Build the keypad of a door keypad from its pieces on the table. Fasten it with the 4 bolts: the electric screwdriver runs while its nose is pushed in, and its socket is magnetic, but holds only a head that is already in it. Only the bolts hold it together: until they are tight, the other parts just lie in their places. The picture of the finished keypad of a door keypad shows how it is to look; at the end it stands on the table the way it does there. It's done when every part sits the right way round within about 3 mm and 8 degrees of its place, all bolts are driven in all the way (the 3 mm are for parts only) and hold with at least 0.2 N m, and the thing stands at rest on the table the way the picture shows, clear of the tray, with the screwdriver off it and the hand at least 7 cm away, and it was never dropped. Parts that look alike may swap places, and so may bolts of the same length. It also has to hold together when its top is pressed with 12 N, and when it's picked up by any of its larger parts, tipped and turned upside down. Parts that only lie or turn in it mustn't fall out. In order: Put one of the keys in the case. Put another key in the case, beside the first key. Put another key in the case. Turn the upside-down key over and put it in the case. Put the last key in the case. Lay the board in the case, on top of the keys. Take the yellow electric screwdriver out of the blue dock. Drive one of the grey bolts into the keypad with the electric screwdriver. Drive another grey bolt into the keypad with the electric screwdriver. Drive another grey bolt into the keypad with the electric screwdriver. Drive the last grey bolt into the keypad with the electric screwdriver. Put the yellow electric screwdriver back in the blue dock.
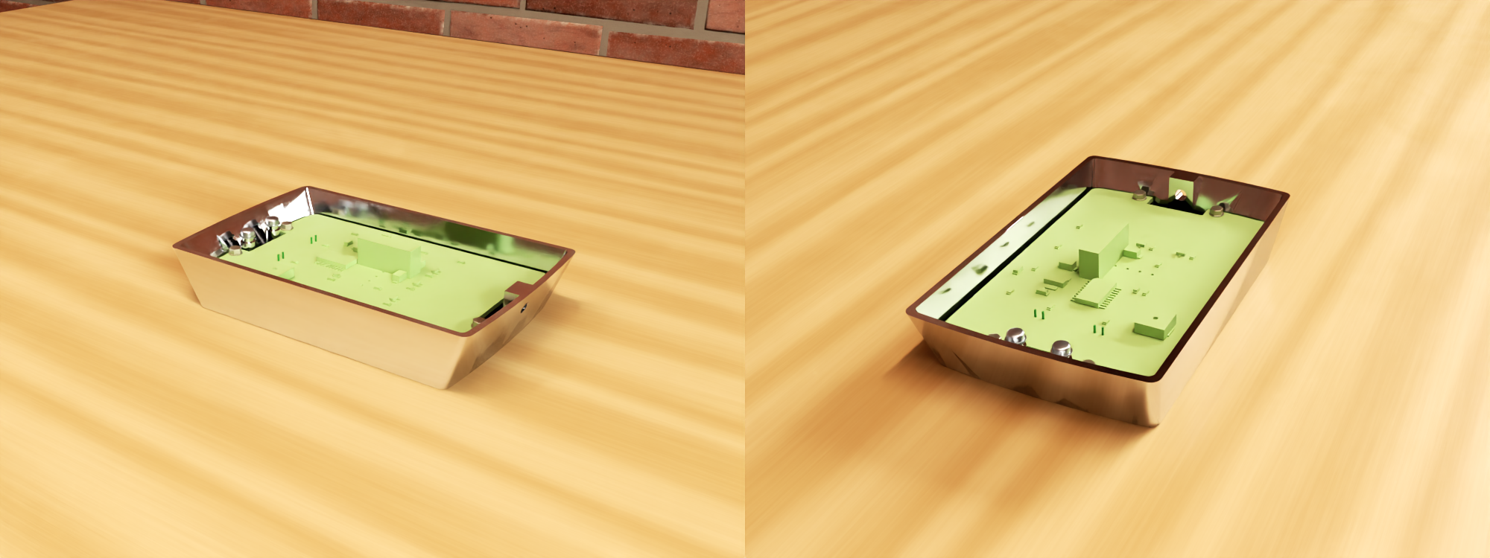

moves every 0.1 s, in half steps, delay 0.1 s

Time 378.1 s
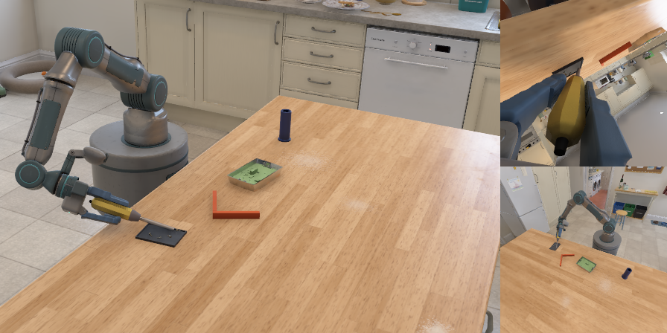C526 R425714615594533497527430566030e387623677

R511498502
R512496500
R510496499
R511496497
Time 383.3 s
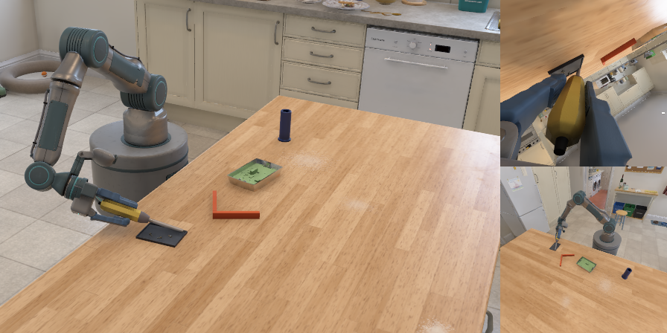C526 R431715613594533496527430566030e391622676

R503480499500498507500
R506462499499498516500
R514442497499500532500
R525430494502500546500
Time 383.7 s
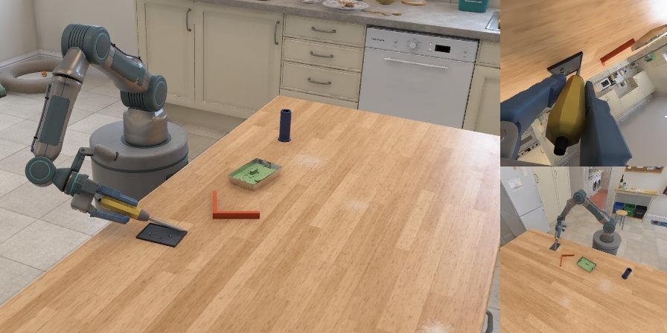C526 R432712613592539498530431566030e392619678

R537426490503500556500
R544434485502500558500
R547444485500498557500
R550452484500498557500
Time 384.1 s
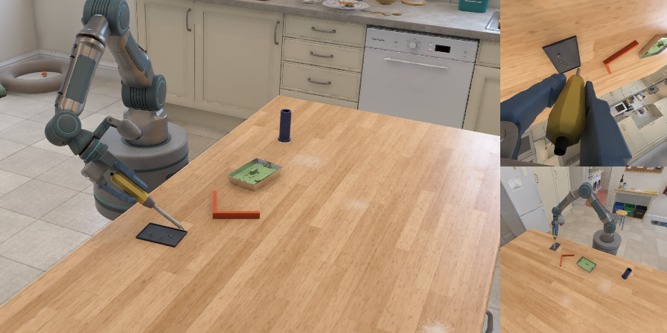C526 R439699611572570498554446565030e406602691

R554460482503500556500
R558464482503500556500
R561472481501500555500
R563478483500500557500
